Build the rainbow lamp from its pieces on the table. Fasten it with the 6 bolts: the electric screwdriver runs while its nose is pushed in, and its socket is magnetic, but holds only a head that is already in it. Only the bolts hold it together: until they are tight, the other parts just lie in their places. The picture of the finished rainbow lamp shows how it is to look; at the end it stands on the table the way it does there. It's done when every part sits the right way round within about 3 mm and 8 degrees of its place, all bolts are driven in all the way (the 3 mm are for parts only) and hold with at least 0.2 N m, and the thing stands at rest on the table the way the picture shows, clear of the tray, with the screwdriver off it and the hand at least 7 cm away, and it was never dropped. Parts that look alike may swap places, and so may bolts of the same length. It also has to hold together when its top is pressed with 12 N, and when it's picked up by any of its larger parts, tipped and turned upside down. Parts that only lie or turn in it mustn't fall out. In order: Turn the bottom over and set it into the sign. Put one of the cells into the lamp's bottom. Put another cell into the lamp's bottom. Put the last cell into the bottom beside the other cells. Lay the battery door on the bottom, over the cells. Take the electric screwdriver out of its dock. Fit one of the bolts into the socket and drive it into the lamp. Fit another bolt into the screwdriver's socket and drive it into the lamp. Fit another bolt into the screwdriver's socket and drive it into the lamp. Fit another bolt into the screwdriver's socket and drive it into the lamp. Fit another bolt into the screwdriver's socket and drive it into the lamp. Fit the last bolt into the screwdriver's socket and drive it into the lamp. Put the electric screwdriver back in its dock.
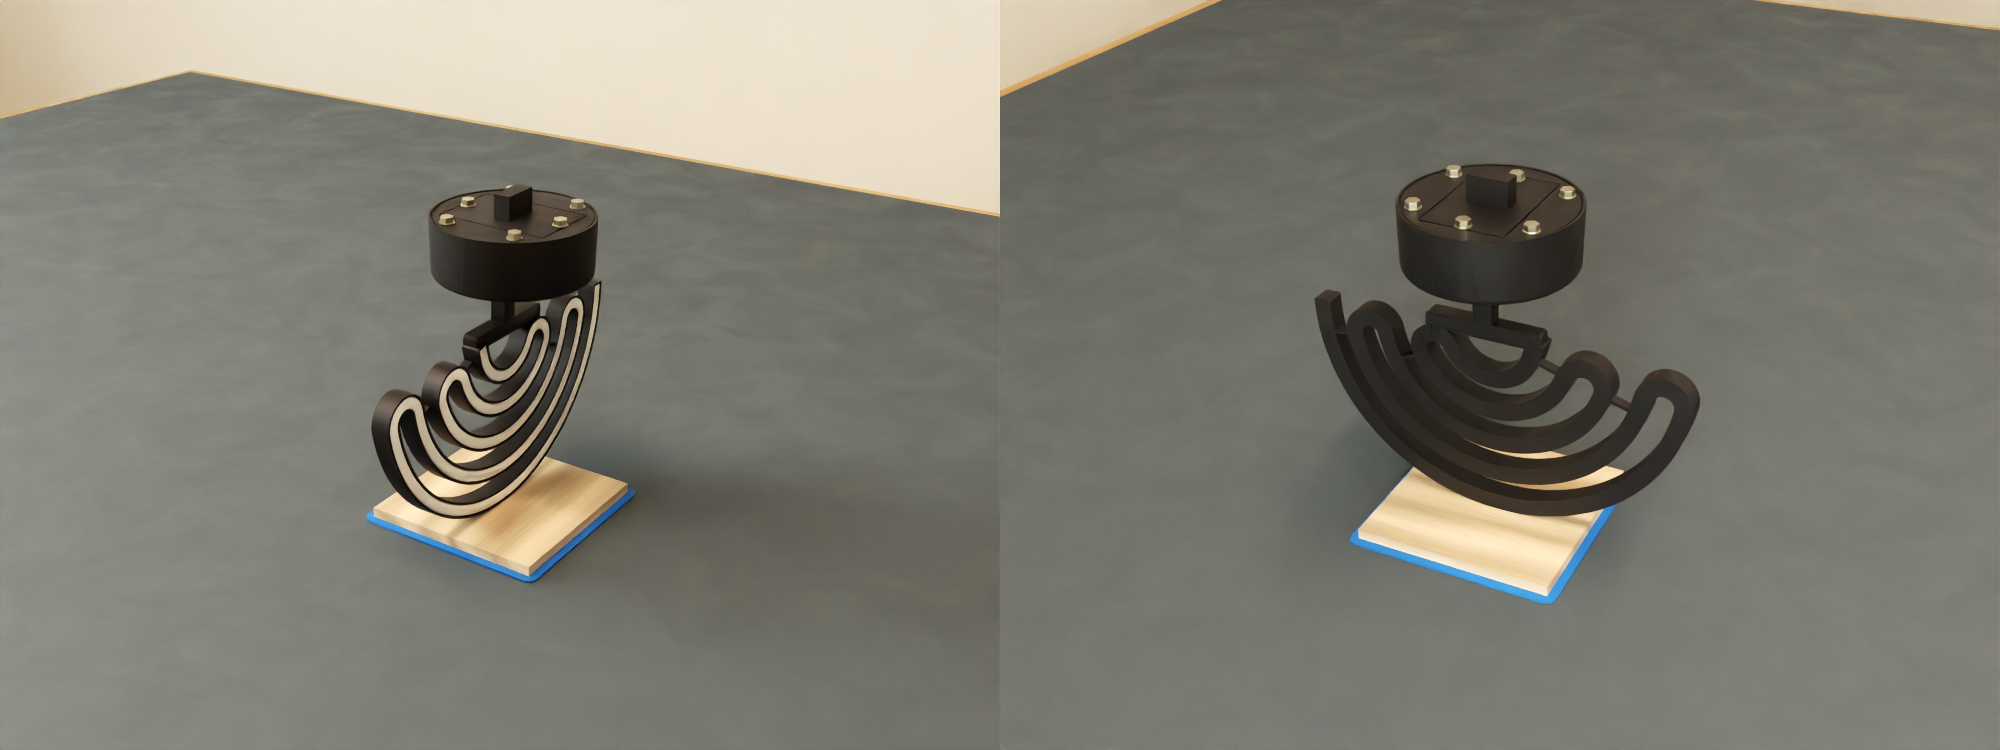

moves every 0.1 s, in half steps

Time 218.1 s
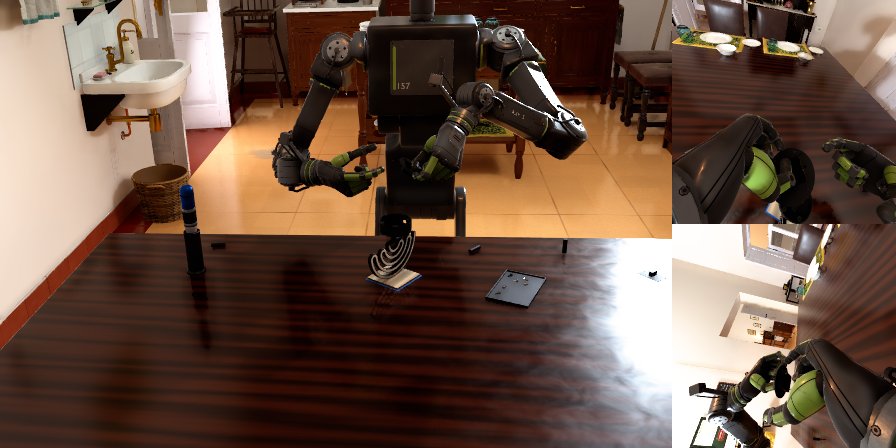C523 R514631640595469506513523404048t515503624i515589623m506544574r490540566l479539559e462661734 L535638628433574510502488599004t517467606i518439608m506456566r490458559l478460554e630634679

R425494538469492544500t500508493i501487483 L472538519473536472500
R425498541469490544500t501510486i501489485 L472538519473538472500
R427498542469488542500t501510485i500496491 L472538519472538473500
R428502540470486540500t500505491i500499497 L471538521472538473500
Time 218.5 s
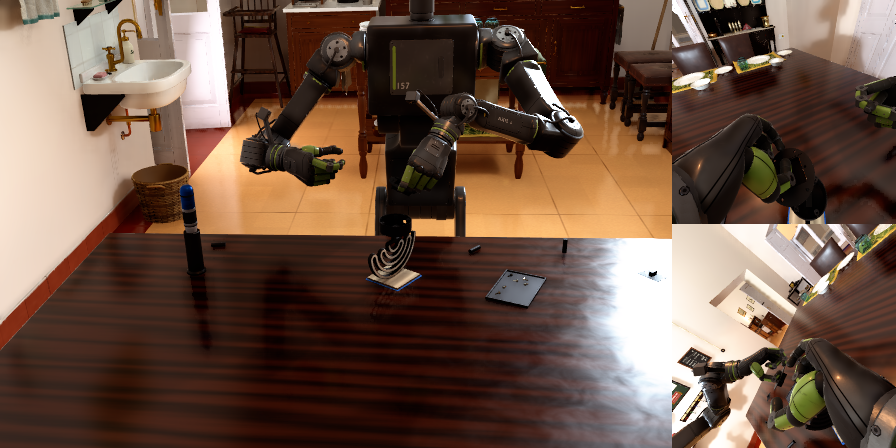C523 R497632649599504516516504401031t516515610i516578609m506544574r490540566l479539559e449653738 L529648632454588510530505595004t517467606i518439608m506456566r490458559l478460554e627632677

R430504541470484540500t499501498i500500499 L471538524472536473500e484488489
R429508543470482540500t499502501i500497498m500500498r500500499l500501499 L475538522474534475500
R427510542470480540500t500505500i501495498m500500497r500500497l501500497 L479538520477530477500
R427514542470478540500t501506498i501494498m500500497l501501497 L484536516483524483500
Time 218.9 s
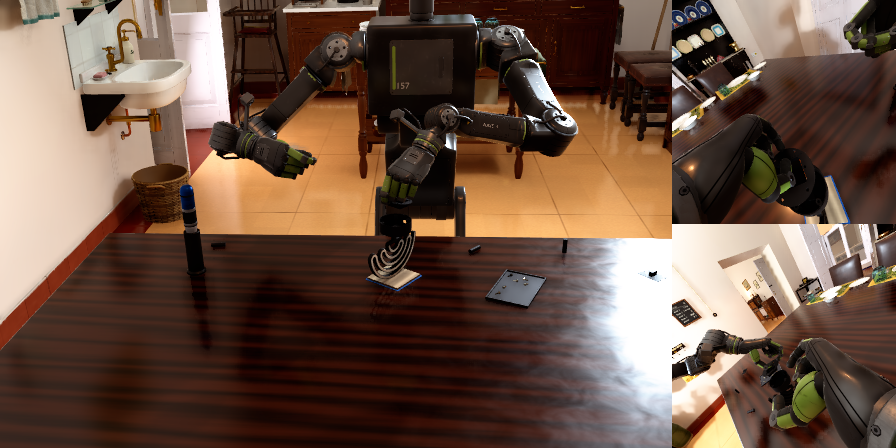C523 R480636658589539524531489405026t515518609i516574607m506544572r490540564l479539558e440645740 L523658635473596501554514583004t517467606i518439608m506456566r490458559l478460554e623630675

R427516542471478538500t501505498m500500497r500500497 L489530512486516488500
R429520543470476535500t500498498i499504501m500500503r500500502l500500502 L493520510493510493500
R429524543470472535500t500497499m500500503r500500502l500500502 L498512506497504498500
R429528543472470537500
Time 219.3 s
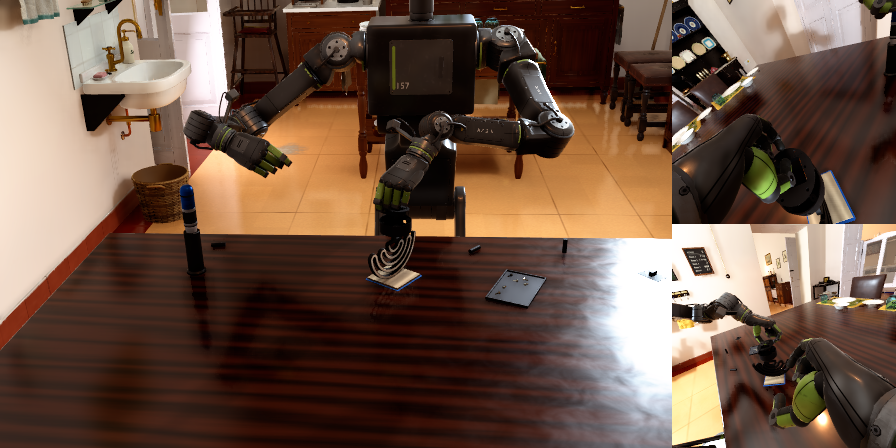C523 R463643668569567528552480417027t516518607i516576607m506544574r490540564l479539558e434638742 L522662637478598498560515578004t517467606i518439608m506456566r490458559l478460554e621631676

R429532543473470535500r500500502l500500501 L503500502500500500500
R431540542474468531500
R434544542475468529500e477466516
R436548543475466529500l500500501e475462519
